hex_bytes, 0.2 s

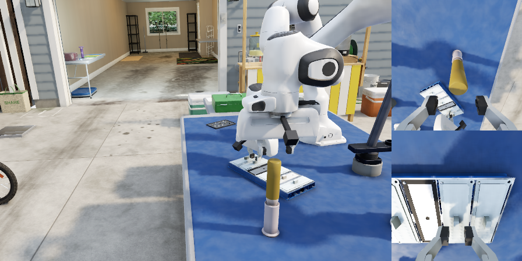R 220 506 1131, -1 100 0, -55 0 84, 22. L 196 310 732, 0 100 0, -100 0 -6, 56. Camera 1322, -1 33 95, 100 3 0

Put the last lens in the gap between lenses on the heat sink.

8058C66DA800800800BAD8008008008008008004E0
